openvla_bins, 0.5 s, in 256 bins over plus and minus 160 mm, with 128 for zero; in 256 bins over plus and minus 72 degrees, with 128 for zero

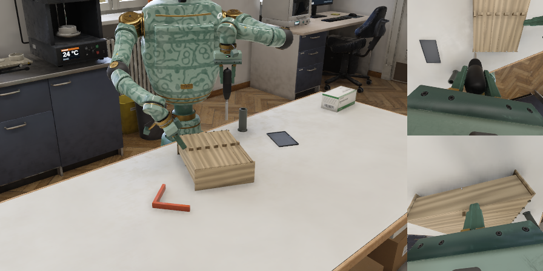R -82 40 1699, 49 73 47, -26 -39 88, 0. L 97 -228 1769, 0 91 41, -100 2 -3, 35. Base. Camera 834, 0 -91 -41

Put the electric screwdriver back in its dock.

128 128 128 128 128 128 1 128 128 128 128 128 128 1 128 128 128
